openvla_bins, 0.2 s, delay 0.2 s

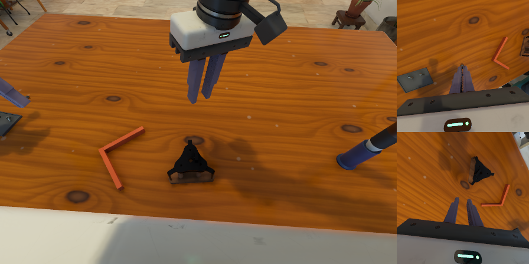R 2 -85 397, -15 49 86, -86 36 -36, 25. L -447 -78 448, 28 60 75, 91 8 -40, 4. Base. Head 4 57. Camera 452, 0 -55 -84

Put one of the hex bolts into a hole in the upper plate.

128 121 124 139 105 107 50 166 125 126 150 159 157 0 128 128 128 128 128
